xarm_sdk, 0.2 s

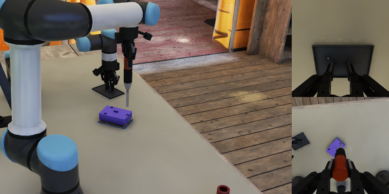R 441 -26 298, 1 0 -100, -8 -100 0, 32. L 475 299 32, 0 -1 -100, -34 94 -1, 30. Camera -117 -1371 876, 39 80 -45, 91 -41 4
right.set_servo_cartesian([441.3, -26.2, 297.7, 179.8, -0.3, -4.6])
right.set_gripper_position(323)
left.set_servo_cartesian([475.4, 298.5, 32.4, -179.5, -0.3, -160.1])
left.set_gripper_position(299)

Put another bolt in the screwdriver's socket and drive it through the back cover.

right.set_servo_cartesian([441.3, -26.2, 299.0, 179.8, -0.3, -4.6])
right.set_gripper_position(226)
left.set_servo_cartesian([475.2, 297.3, 38.0, -179.6, -0.3, -160.1])
